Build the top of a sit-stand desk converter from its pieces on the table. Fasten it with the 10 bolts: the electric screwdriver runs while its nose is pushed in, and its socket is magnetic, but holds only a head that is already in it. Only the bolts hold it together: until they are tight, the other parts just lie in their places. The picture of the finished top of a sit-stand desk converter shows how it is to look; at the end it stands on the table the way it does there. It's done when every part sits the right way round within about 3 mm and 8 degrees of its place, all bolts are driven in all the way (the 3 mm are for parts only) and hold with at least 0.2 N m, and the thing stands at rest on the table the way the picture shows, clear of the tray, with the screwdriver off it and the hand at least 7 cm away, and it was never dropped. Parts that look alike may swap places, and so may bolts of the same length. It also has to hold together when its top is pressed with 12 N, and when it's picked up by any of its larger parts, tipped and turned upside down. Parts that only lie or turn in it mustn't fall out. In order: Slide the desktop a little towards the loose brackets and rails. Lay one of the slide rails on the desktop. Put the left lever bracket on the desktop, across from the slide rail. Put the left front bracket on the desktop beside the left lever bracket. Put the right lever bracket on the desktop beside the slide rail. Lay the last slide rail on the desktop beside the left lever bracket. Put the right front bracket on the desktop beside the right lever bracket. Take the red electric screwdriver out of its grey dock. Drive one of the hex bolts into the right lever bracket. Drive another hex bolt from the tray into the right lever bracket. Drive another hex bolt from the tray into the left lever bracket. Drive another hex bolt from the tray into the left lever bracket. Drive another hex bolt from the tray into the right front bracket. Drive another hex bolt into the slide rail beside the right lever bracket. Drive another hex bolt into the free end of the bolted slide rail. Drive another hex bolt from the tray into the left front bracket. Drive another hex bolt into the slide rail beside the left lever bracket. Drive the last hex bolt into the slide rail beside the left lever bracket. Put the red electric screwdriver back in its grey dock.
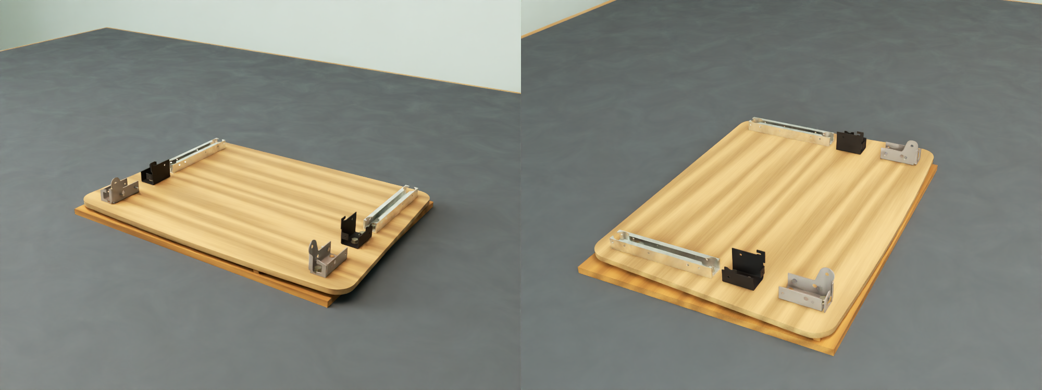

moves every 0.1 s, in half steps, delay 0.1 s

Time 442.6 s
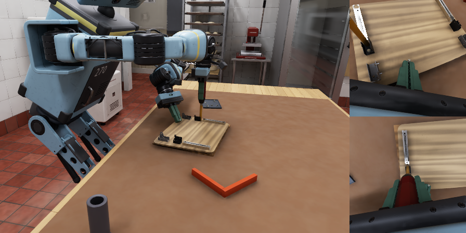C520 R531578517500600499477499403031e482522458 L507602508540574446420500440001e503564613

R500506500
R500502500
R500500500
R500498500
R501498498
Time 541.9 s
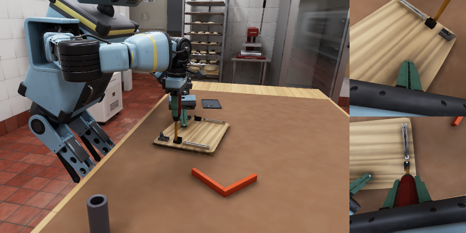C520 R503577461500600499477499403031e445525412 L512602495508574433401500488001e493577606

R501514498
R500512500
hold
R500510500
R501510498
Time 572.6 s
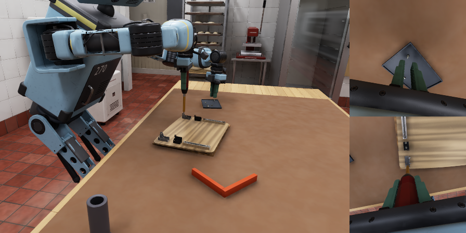C520 R512569524500600500477500403031e480515454 L556600600493600495558500419015e496553646

hold
hold
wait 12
R500500500 L500500500500500500494
R500504500 L499502502
R500510500 L499506502
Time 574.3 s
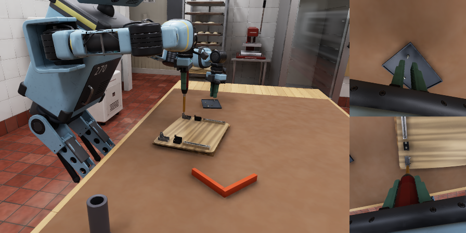C520 R513570524500600500477500403031e480515454 L556600600493600495558500419015e496553646

R499518497 L497510501
R498520496 L497514501
R498518496e499504497 L497518501
R498514499 L497518501
R500508500 L498516499
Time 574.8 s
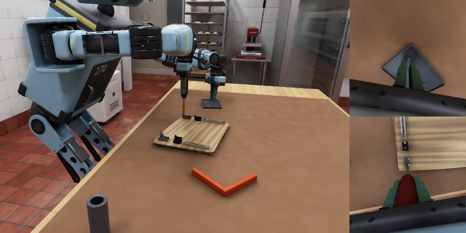C520 R512574524500600500477500403031e480517454 L555604600493600495558500419007e495554646

R500504500 L500514500
L500510500
L500506500
R500504500
L500502500499502502493
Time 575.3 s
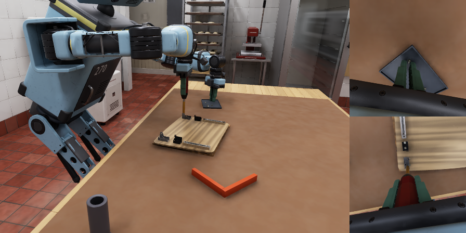C520 R512575524500600500477500403031e480517454 L555606600493600495558500419007e495555646

hold
L500502500500500500500
hold
hold
hold
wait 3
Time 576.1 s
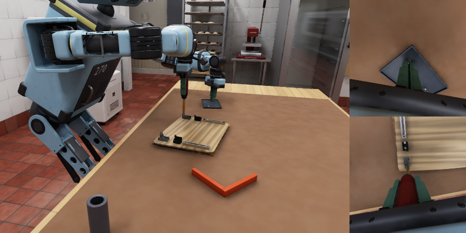C520 R512575524500600500477500403031e480517454 L555606600493600495558500418001e495555646

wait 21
R500502500
R498500499
R500498500
hold
hold
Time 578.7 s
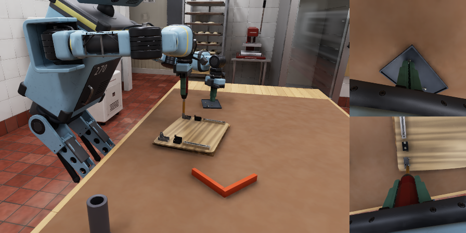C520 R512575524500600500477500403031e480517454 L555606600493600495558500418001e495555646

hold
R502500501
R502504501
hold
hold
hold
